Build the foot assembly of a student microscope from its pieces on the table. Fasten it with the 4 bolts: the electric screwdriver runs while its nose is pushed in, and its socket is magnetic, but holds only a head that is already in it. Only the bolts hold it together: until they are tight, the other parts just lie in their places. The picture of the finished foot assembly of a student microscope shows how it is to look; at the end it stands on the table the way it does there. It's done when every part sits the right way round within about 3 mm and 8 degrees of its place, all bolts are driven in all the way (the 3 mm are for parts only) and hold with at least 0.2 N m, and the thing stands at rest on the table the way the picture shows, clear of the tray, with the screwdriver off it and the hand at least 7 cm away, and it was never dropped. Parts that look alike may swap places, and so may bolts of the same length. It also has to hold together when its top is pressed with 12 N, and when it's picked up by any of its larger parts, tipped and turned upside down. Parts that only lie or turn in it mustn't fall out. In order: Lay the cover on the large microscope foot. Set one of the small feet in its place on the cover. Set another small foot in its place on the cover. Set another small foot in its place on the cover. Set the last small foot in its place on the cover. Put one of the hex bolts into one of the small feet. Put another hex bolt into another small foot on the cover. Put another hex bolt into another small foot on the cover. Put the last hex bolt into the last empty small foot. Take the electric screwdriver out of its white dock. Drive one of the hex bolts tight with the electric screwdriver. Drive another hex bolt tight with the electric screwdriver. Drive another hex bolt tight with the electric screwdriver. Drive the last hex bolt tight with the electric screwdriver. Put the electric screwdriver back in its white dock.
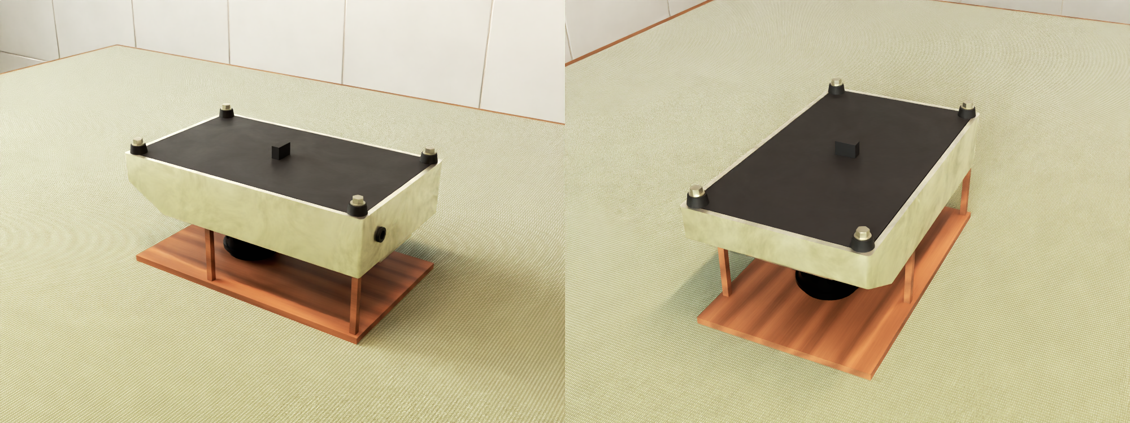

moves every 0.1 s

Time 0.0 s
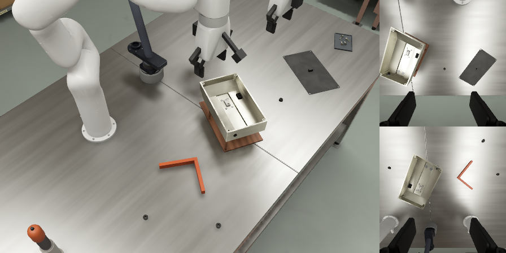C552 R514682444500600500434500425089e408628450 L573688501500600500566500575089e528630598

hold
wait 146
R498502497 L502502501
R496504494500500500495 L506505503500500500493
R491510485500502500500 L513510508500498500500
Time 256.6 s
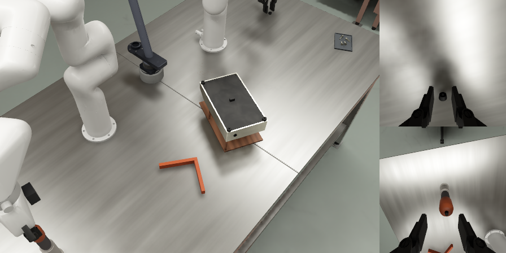C552 R404710334501600500437500578055e416629439 L596763637506599488589500546032e547631584

L500504499
L499505500
L500504500
L500504500
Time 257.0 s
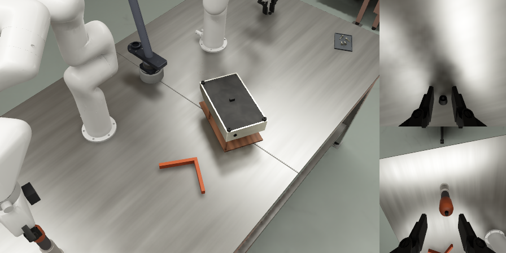C552 R404710334501600500437500578055e416629439 L596765637506599488589500546032e549632584

L501503500
hold
L500500500
hold
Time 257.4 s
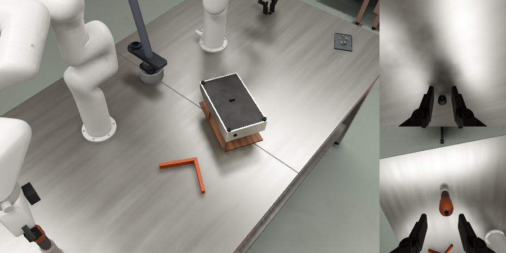C552 R404710334501600500437501578055e416629439 L596765637506599488589500547032e549632584

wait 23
L499500500500500500476
hold
hold
hold
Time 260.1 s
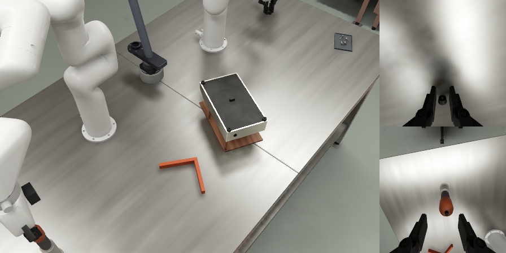C552 R404710334501600500437501578055e416629439 L596765637506599488589500546019e549632584

hold
hold
hold
hold
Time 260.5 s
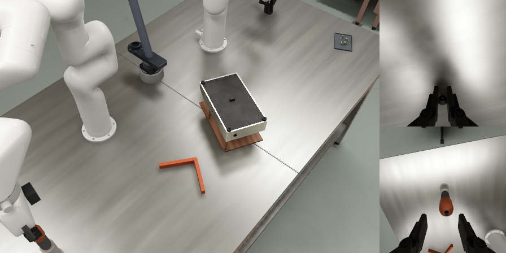C552 R404710334501600500437501578055e416629439 L596765637506599488589500546014e549632584

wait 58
L500498499
L501494499
L505486495500501500500
L511479490500502500500
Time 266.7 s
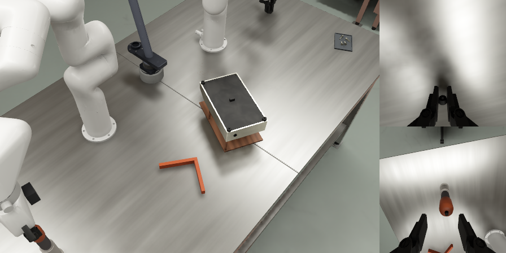C552 R404710334501600500437501578055e416629439 L596762636506599488589500546014e546630584

L519479478500507500500
L526483468500512500500
L529487460500518500500
L528489460499523500500
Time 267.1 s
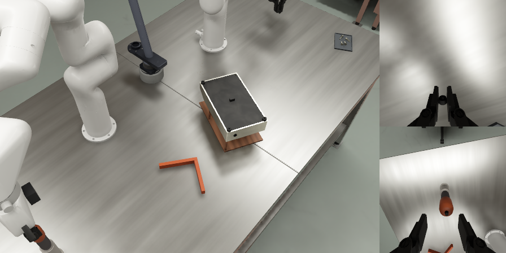C552 R404710334501600500437501578055e416629439 L606755624504599487595500531014e537629584

L524491461499527500500
L519492464500528500500
L515492467500529500500
L514492469499530500500
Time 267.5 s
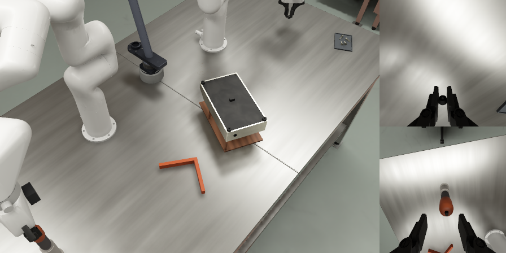C552 R404710334501600500437500578055e416629439 L614752609499599487600500491014e537629582

L513493471499530500500
L511494472500529500500
L510494472500528500500
L508495473500528500500
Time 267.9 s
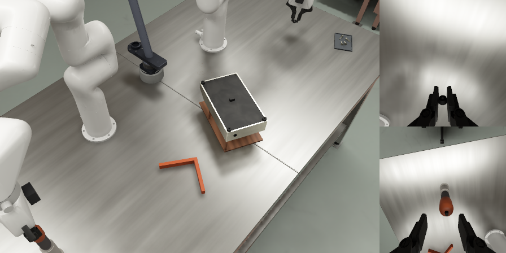C552 R404710334501600500437500578055e416629439 L619749597493599488587500451014e539629580

L507494471500529500500
L507494471500528500500
L507493470500529500500
L505495469500529500500
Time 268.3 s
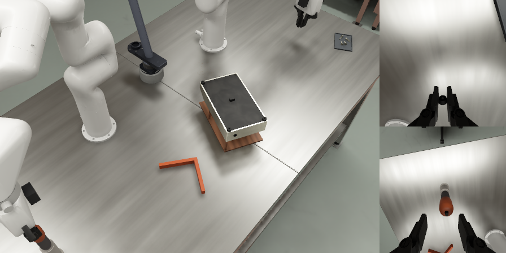C552 R404710334501600500437500578055e416629439 L622746584489599492559500419014e540629578

L503495469500529500500
L502495470501528499500
L502494471501528497500
L501494470501529495500
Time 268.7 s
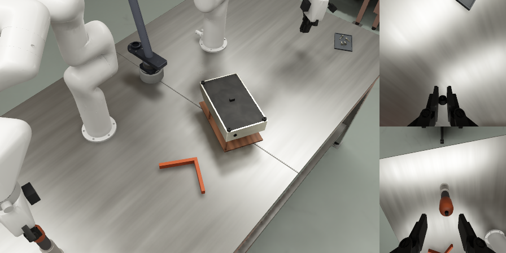C552 R404710334501600500437501578055e416629439 L623744572489599498521500402014e539629576

L498494471500528493500
L497494472500527491500
L497494473499527489500
L496495471497527489500
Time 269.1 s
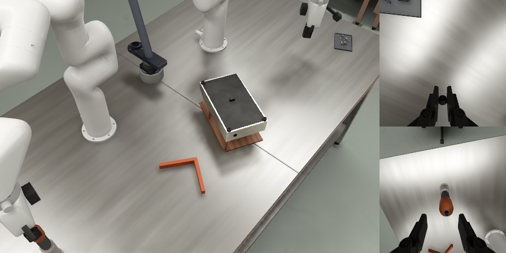C552 R404710334501600500437501578055e416629439 L622742559501600500480500402014e532628579

L496496474495526488500
L494496473494525488500
L492495474493525488500
L491494474492525488500
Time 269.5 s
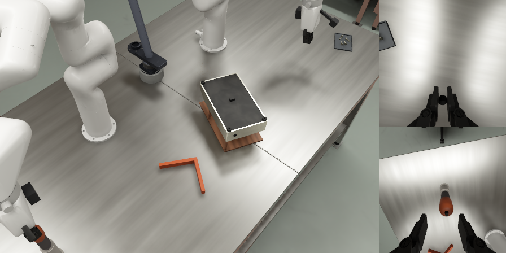C552 R404710334501600500437501578055e416629439 L620740548516598489445500417014e525628585

L490495475491525489500
L489495474490525490500
L487495475489526492500
L485496475488526493500
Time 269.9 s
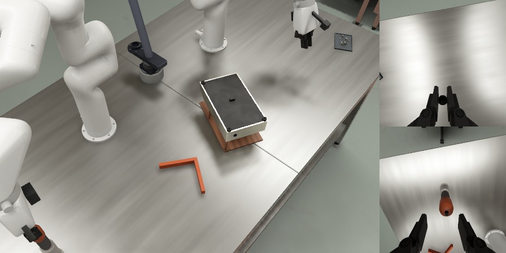C552 R404710334501600500437500578055e416629439 L615737537522593469418500443014e521629594

L484495476487526494500e507512540
L482495476487525495500
L482494478487525496500
L480495478486526497500
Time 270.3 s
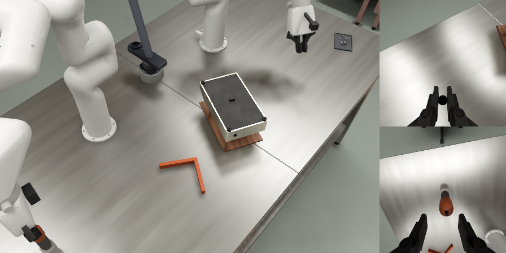C552 R404710334501600500437500578055e416629439 L608735527513583446403500477014e526635610

L481494480486525498500
L480494481486525500500
L478494481486526501500
L478494482486526502500
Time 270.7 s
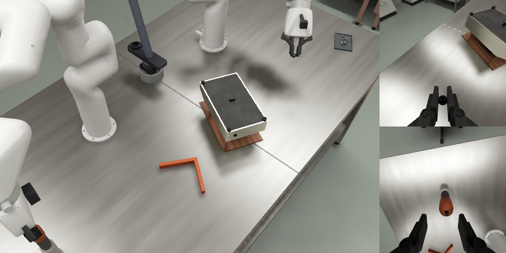C552 R404710334501600500437500578055e416629439 L599733518491570429401500513014e535645623

L476495483487526504500
L477495485488525505500
L476495485488526506500
L476495486489526507500
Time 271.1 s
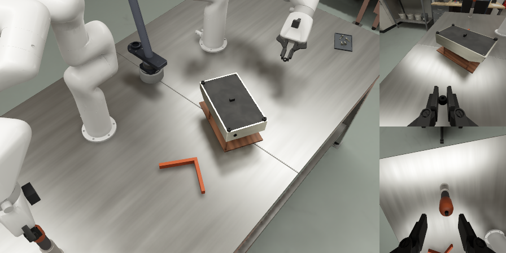C552 R404710334500600500437500578055e416629439 L589731511459554427413500549014e549654628

L475496487489526508500
L475496488490526509500
L474497489491525511500
L471497488492526512500
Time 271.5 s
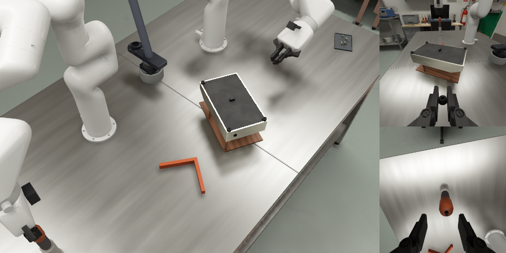C552 R404710334500600500437500578055e416629439 L578729506428536441437500578014e568664625

L470497488492525513500
L467496488492525515500
L463496489494523516500
L459495489495521516500
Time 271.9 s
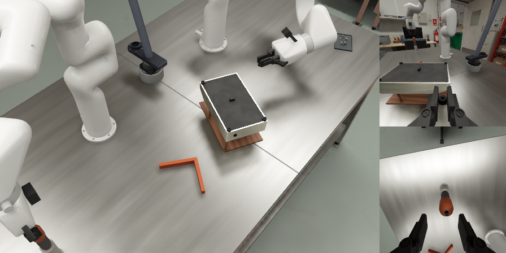C552 R404710334500600500437500578055e416629439 L564728502406513468468500595014e586678613

L458498490496517513500
L458503491498513510500
L467508493499507506500
L477513496500503503500
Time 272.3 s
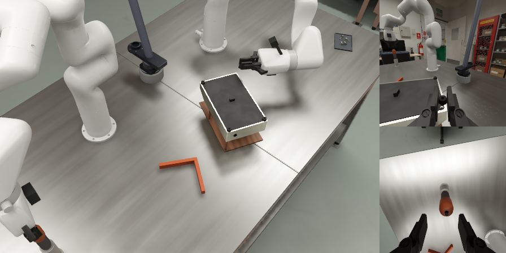C552 R404710334500600500437500578055e416629439 L547728498401497488488500599014e594688602

L491514498
R500500500 L495510500500500500500
L500505499
L500502500
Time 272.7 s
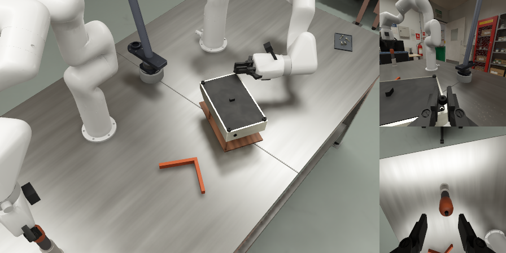C552 R404710334501600500437501578055e416629439 L544733497401496488488500599014e595690601

hold
hold
hold
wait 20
L500501500
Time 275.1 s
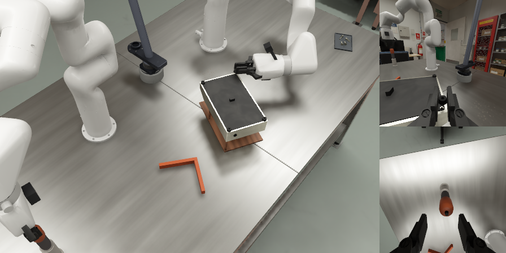C552 R404710334501600500437501578055e416629439 L544733498401497488488500599014e595690601

L500502500
L501504499
L501505499
L501505500e501500496
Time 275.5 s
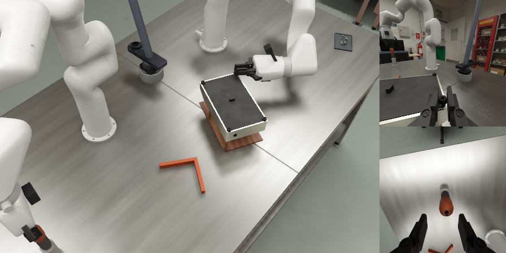C552 R404710334501600500437501578055e416629439 L544735497401497488488500599014e595691601

L500504500
L500504499
L500505500
L500504500
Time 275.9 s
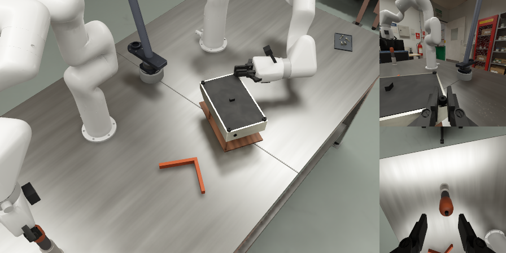C552 R404710334501600500437501578055e416629439 L544737497401497488488500599014e595691600

L501504500
hold
L500500500
hold
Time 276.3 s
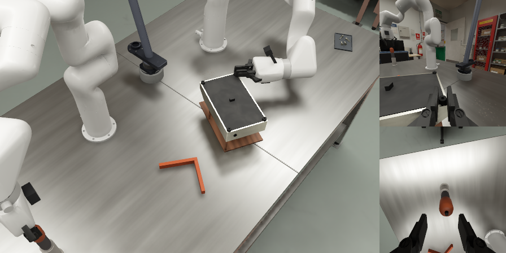C552 R404710334501600500437501578055e416629439 L544737497401496488488500599014e595691600

hold
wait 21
L500500500500500500514
L500500500500500500512
hold
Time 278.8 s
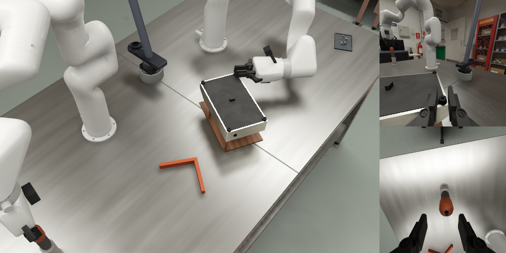C552 R404710334501600500437501578055e416629439 L544737497401497488488500599023e595691600

hold
hold
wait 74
L501497500
L503493501
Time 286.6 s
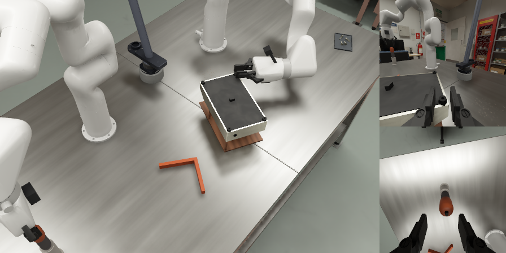C552 R404710334501600500437501578055e416629439 L544736497401497488488500599026e595691600

L510487504500500499500
L519483509500498498505
L530486516501493494500
L535493524502488490500
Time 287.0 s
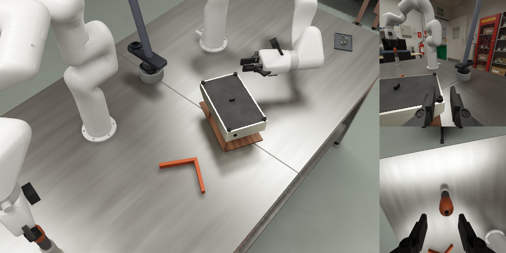C552 R404710334501600500437501578055e416629439 L552730501401501484484500599028e592686606

L538498525504483486500e466465540
R500500500 L535501523505481485500
L533503520506478484500
L531505519508476485503
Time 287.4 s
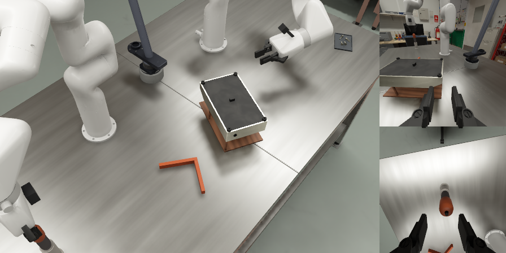C552 R404710334501600500437501578055e416629439 L567731511412523458457500590031e576672622

L526504517509476486500
L525503517509475488500
L524503517509475489500
L525504517510475490503
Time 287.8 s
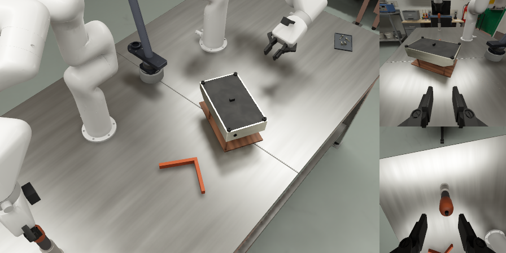C552 R404710334501600500437501578055e416629439 L578732518437544436428500570034e554660631

L525504517511474491500
L525504516512475492500
L525504516513475494500
L526503517513475495504
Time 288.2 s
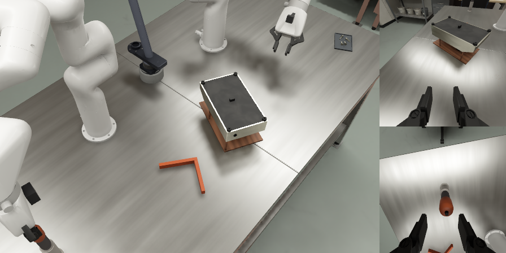C552 R404710334501600500437501578055e416629439 L589734525469562428408499539037e534651630

R500500500 L526504518513475496500
L527504518514475496500
L526505518515475498500
L526505518514475499500
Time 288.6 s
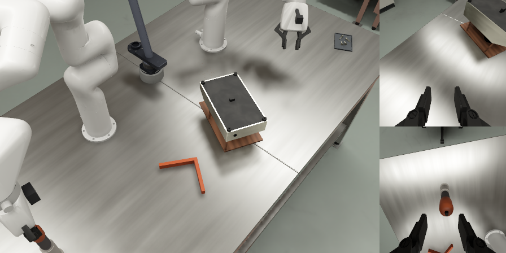C552 R404710334501600500437501578055e416629439 L600736533497577436400499503042e522642621

L525505519514475501500
L523504519514475502505
L524504519514475503500
L524505519514475505500
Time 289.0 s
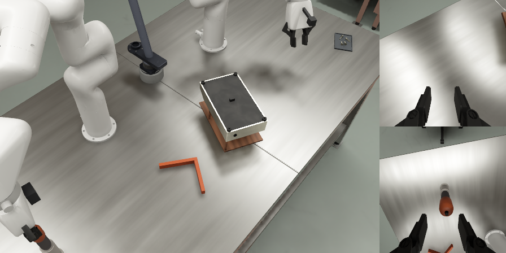C552 R404710334501600500437501578055e416629439 L610738541515589456406499467042e519634606

L525504519513474506500
L523504519512475507496
L524504520511475507500
L525504520509474507500
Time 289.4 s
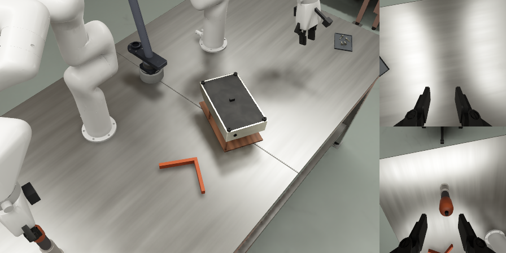C552 R404710334500600500437501578055e416629439 L621740549518596479424499435043e525629590

L525504520507473507500
L526504520505472506500
L527504520503471504500
L527505520501472502500
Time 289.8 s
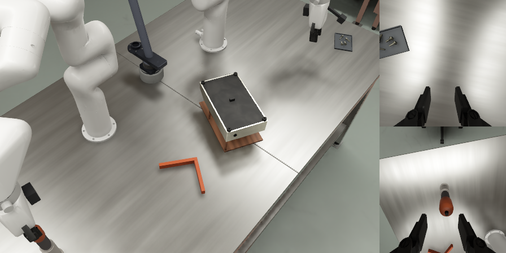C552 R404710334500600500437501578055e416629439 L631741557515599492456499410043e534628579

L528504521501471500500
L528503522501471500500
L528503522500471500500
L528503521500471499500
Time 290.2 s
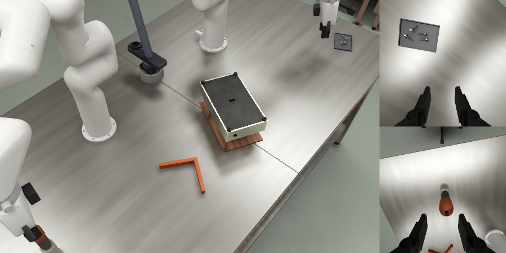C552 R404710334500600500437500578055e416629439 L643743566516599499497500400043e543630571

L527504519500472499500
L528504521500471500500
L529506523500471500500
L531507523501472500500
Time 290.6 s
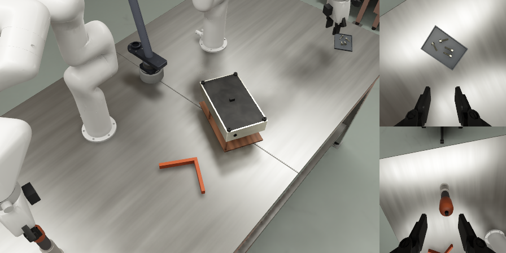C552 R404710334500600500437500578055e416629439 L655745575515599506539499408043e554634564

L533508526501473500500
L536509529500474499500
L537512529500479499500
L535516525500485500500
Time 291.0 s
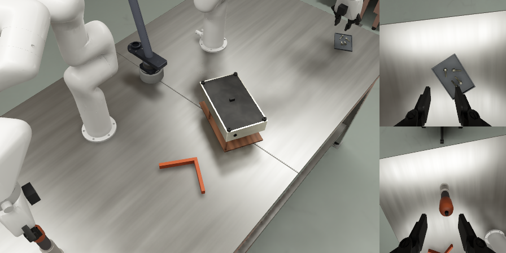C552 R404710334500600500437500578055e416629439 L670749587511599511569500428043e569644559

L525517517500492500500
L516518511
L507515504500500499500
L502510502
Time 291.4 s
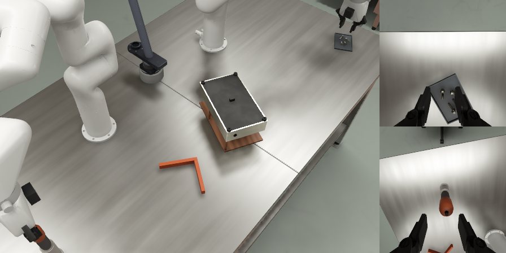C552 R404710334500600500437500578055e416629439 L677756592510599512575500434043e578652559

L500504500500500499500
hold
L500500500
hold
hold
L500500500
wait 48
L500500500500500500491
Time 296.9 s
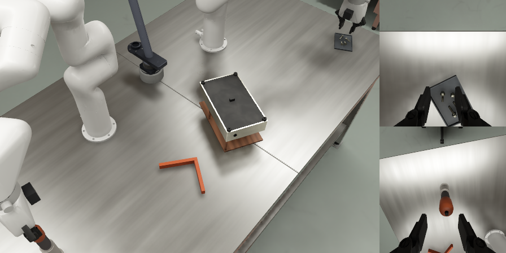C552 R404710334501600500437501578055e416629439 L677757592511599512575500434043e578653559

L500501500
L500503500500500500482
L500505500
L500505500500499500490
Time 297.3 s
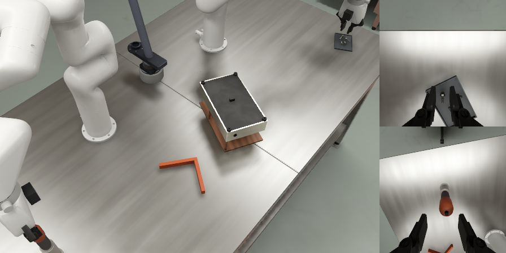C552 R404710334501600500437501578055e416629439 L677759592511599512575500434025e579653559

L500504501
L501504500500500500497
L501505500
L500506500
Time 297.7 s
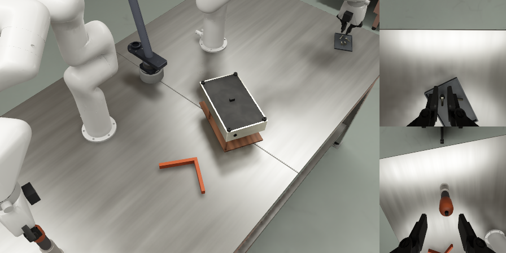C552 R404710334501600500437501578055e416629439 L677761592511599512575500434016e580654559

L500505501
L500506501
L500506499
L500504499
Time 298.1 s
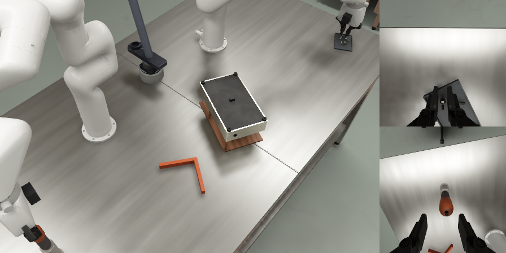C552 R404710334501600500437501578055e416629439 L677763592511599512575500434016e581655559

L499503499
L498503499
L498503498
L500503498
